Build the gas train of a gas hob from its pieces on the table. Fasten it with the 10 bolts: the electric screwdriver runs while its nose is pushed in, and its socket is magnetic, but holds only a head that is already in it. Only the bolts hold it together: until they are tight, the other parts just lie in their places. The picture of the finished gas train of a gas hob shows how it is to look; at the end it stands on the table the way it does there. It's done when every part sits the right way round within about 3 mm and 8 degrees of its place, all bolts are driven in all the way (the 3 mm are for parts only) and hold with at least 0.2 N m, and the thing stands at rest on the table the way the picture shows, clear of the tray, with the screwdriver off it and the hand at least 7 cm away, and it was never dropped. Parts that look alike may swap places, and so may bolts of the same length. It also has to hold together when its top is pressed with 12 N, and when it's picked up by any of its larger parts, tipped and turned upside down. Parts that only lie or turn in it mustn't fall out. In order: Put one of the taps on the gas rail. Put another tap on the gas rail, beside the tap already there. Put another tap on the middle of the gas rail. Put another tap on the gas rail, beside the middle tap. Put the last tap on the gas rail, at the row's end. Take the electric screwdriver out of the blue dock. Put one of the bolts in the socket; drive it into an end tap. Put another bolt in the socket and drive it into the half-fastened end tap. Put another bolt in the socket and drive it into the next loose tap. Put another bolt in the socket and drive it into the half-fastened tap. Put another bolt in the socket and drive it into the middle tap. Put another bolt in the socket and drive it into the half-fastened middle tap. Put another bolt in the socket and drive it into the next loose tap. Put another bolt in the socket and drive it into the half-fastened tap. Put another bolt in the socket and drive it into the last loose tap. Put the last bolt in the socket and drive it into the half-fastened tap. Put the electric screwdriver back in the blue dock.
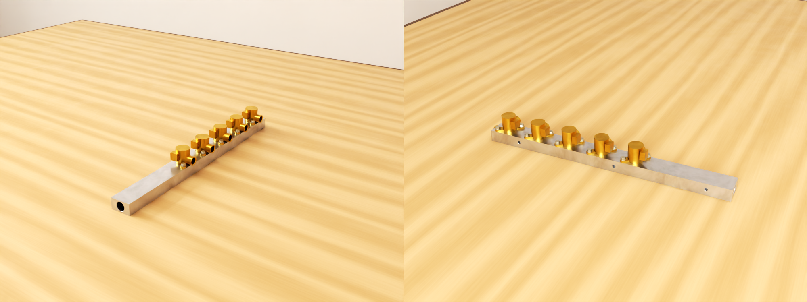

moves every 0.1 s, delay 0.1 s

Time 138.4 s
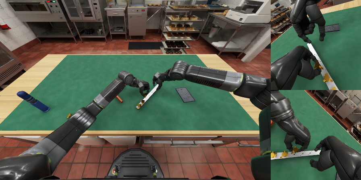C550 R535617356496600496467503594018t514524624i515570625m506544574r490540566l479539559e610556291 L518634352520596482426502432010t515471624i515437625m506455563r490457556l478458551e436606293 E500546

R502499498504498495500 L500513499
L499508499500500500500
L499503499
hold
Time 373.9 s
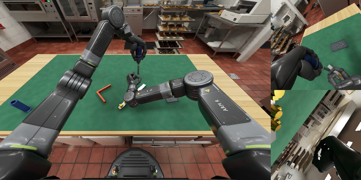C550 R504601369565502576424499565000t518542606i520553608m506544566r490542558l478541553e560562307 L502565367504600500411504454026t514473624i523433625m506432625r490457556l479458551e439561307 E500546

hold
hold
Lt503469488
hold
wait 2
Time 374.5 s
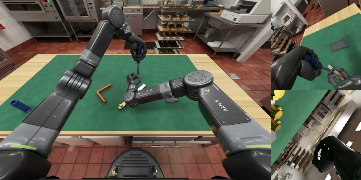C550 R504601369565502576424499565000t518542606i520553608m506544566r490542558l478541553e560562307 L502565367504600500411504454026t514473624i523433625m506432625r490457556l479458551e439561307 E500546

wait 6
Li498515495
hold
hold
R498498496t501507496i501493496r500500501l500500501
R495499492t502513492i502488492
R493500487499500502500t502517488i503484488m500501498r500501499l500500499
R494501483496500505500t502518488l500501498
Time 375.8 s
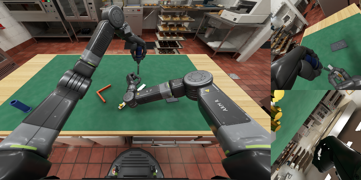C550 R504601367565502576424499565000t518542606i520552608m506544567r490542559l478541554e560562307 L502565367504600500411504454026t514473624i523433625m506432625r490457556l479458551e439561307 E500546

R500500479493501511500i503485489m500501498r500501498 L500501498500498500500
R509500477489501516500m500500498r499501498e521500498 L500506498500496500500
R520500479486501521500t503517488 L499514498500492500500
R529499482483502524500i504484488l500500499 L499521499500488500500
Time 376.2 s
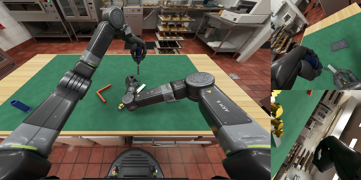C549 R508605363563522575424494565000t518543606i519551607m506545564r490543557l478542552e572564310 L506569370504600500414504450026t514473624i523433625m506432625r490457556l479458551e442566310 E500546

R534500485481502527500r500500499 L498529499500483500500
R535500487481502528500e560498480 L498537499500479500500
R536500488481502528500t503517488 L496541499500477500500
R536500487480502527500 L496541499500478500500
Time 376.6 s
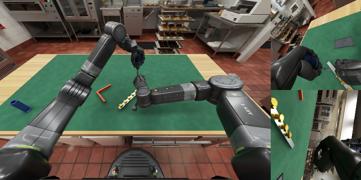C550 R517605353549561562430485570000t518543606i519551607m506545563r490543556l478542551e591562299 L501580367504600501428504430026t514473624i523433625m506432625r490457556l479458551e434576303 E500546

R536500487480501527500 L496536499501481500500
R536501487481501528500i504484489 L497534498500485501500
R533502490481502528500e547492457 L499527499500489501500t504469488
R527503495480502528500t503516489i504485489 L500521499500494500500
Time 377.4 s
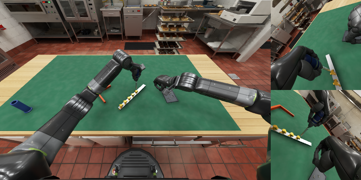C549 R542613353489598517448480583000t517543606i519551608m506545563r490543557l478542551e625563280 L507605372503600502450504413026t515473624i523433625m506432625r490457556l479458551e439591304 E500546

R488504526481502528500m500500501
R487505526481502528500
R487506526481502529500t502513492i503488492r500499501 L499497499
R487507526481502529500l500499501
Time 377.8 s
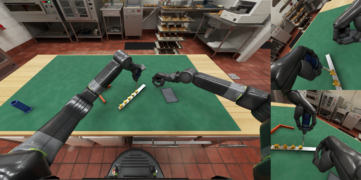C550 R529612358449585489457486589000t517543606i519551608m507544564r490543557l478542552e612567282 L500602367503600502451504413026t515473624i523433625m506432625r490457556l479458551e433588298 E500546

R487508525481502528500
R485508525481501528500t502512492i503489492m500500501
R483507521483501525500
R482506516486502521500
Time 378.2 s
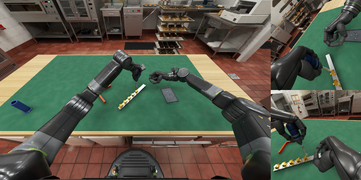C550 R523614368421554471462495592000t517543606i519551608m507544565r490542558l478541552e596582289 L500602367503600502451504413026t515473624i523433625m506432625r490457556l479458551e433587298 E500546

R481504510489502516500i503488492
R480502504493501511500
R483500500496500506500
R487500497i503489492
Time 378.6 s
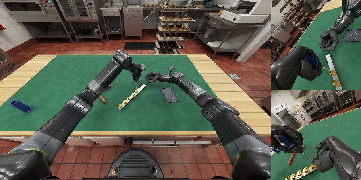C550 R515615372412532466464500593000t517543606i519551608m507544565r490542558l478541552e586587291 L500602367503600502451504413026t515473624i523433625m506432625r490457556l479458551e433587297 E500546

R493499497e498506499
hold
Ri503488492
hold
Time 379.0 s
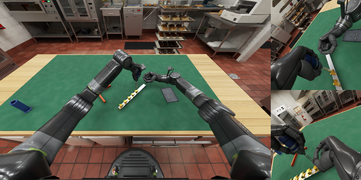C550 R513615371411531465464501593000t517543606i519551608m507544565r490542558l478541552e586588291 L500602367503600502451504413026t515473624i523433625m506432625r490457556l479458551e433587298 E500546

hold
Ri503489492
hold
hold
Ri503488492
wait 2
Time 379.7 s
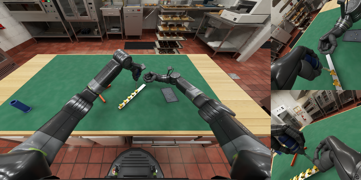C550 R513614371411531466464501593000t517543606i519551608m507544565r490542558l478541552e586588291 L500602367503600502451504413026t515473624i523433625m506432625r490457556l479458551e433587298 E500546

Ri503489492
hold
hold
Ri503488492 Lt502469488
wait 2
Ri503489492 Lt503469488
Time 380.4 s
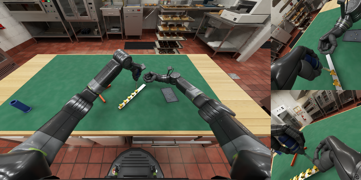C550 R513614371411531466464501593000t517543606i519551608m507544565r490542558l478541552e586588291 L500602367503600502451504413026t514473624i523433625m506432625r490457556l479458551e433587298 E500546

hold
hold
Ri503488492
hold
hold
Ri503489492
hold
hold
Ri503488492
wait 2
Ri503489492
hold
L499499499t504468488i499514496
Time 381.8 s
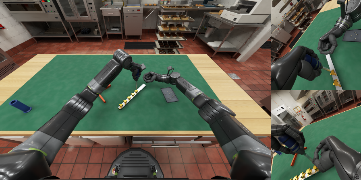C550 R513614371411531466464501593000t517543606i519551608m507544565r490542558l478541552e586588291 L500602367503600502451504413026t514473624i523433625m506432625r490457556l479458551e433587298 E500546

Ri503488492 L498500498
L497503498
L498506498
Ri503489492 L499508498
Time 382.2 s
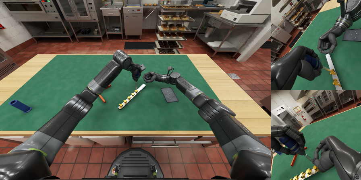C550 R513614371411531466464501593000t517543606i519551608m507544565r490542558l478541552e586588291 L499603366503600502451504413026t515473624i524433625m506432625r490457556l479458551e432588297 E500546

L500508498
L500505498
Ri503488492 L501501499
L501498499
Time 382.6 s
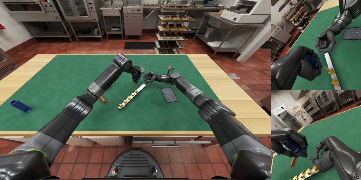C550 R513614371411531466464501593000t517543606i519551608m507544565r490542558l478541552e586588291 L499607366503600502451504413025t515473624i525433625m506432625r490457556l479458551e432590296 E500546

L502497499
Ri503489492
L501498499
L499499499
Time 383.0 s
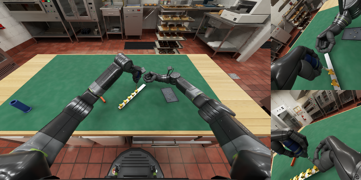C550 R513614371411531466464501593000t517543606i519551608m507544565r490542558l478541552e586588291 L500606366503600502451503413025t515473624i525434625m506432625r490457556l479458551e433590296 E500546

Ri503488492 L498499499
L497498499
L497497499
Ri503489492 L498498498
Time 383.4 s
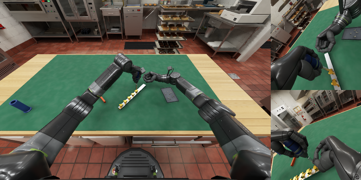C550 R513614371411531466464501593000t517543606i519551608m507544565r490542558l478541552e586588291 L500607366503600502451504413025t515473624i525433625m506432625r490457556l479458551e433590296 E500546

L500499498
hold
Ri503488492 L500499499
hold
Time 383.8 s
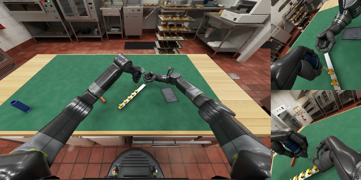C550 R513614371411531466464501593000t517543606i519551608m507544565r490542558l478541552e586588291 L500607366503600503451504413025t515473624i525433625m506432625r490457556l479458551e432590296 E500546

hold
Ri503489492
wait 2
Ri503488492
hold
Le514511495
Ri503489492
hold
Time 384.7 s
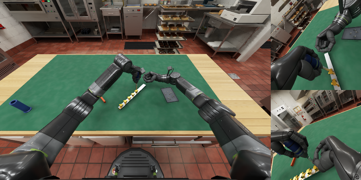C550 R513614371411531466464501593000t517543606i519551608m507544565r490542558l478541552e586588291 L500607366503600502451504413025t515473624i525433625m506432625r490457556l479458551e436593294 E500546

hold
Ri503488492
hold
hold
Ri503489492
hold
hold
Ri503488492
hold
hold
Ri503489492
hold
hold
Ri503488492
hold
hold
Ri503489492
hold
hold
Ri503488492
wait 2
Rt502511493i502490493
Rt502510495i502491496
Rt501501506i498504510m500500502r500500501
Rt499477518i495530519m500498504r500500502l501500502
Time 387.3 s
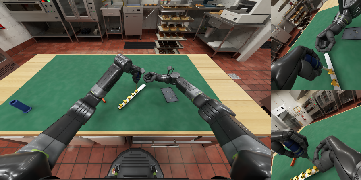C550 R513614371411531466464501593000t517543609i519552611m507544565r490542558l478541552e586588291 L500607366503600503451504413025t515473624i525433625m506432625r490457556l479458551e436593294 E500546

Rt497455517i494548515m500498505l501499504
Rt498453509i497544504m500498505r500498506l500499503
Rt499468500i501526496m500501505l501498503
Rt500484497r500499505l500499503
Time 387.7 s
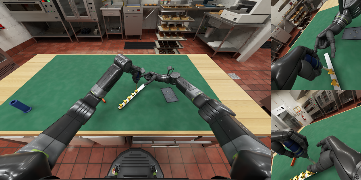C550 R513614371411531466464501593059t515496625i514599626m507542572r490540564l479539556e586588291 L500607366503600503451504413025t515473624i525433625m506432625r490457556l479458551e436593294 E500546

Rt500492498
hold
Rl500500501
Rt500499500
hold
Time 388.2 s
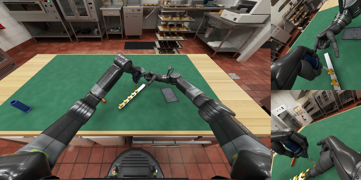C550 R513614371411531466464501593070t515488623i515601625m507544574r490540566l479539559e586588291 L500607366503600503451504413025t515473624i525433625m506432625r490457556l479458551e436593294 E500546

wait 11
Rt500506501i500499500
R498499499t500512501i500494500
R497499498t500516501i500490500
R495499498t499513500
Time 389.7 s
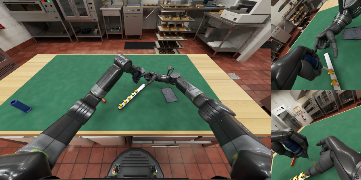C550 R512614371411531466464501593055t515499624i515594626m507544574r490540566l479539559e586588291 L500607366503600503451504413025t515473624i525433625m506432625r490457556l479458551e436593294 E500546

R494499497t499513500i500491499
R492499496t500514500i500489500
R492500496t500513500i500488500
R491500496t500501500i500495500
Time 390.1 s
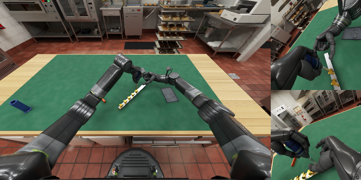C550 R510615370411531466464501593032t515515624i515581625m507544574r490540566l479539559e585589291 L500607366503600503451504413025t515473624i525433625m506432625r490457556l479458551e436593294 E500546

R491500496t501509499i501489499m500500499r500500499l500501499
R488499495t502521496i502478496m500500497r500500497l501501498
R486498494t503534490i504468490l501501497
R484497493t499496501i499504501m500500502r500500501l500500501
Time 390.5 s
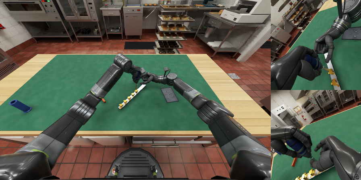C550 R505615369411531466464501593000t517536621i517558621m507544571r490540564l479540557e585590290 L500607366503600503451504413025t515473624i525433625m506432625r490457556l479458551e436593294 E500546

R485497493i498516504m500500502
R486497494500500500500t498480505i497522506m500500502 Lt504468487
R490498496t500492501i499508501m500500501r500500501l500500501
Ri500501500
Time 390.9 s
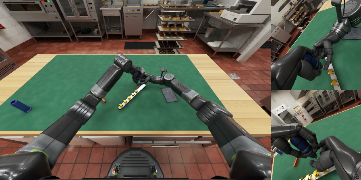C550 R501615367411531466464501593024t515520624i515575625m507543574r490540566l479539559e584590290 L500607366503600503451504413025t515473624i525434625m506432625r490457556l479458551e436593294 E500546

R498498498t500506500i500498500
Rt500507500i500495500
Rt500505500i500495500
Rt500504500i500495500
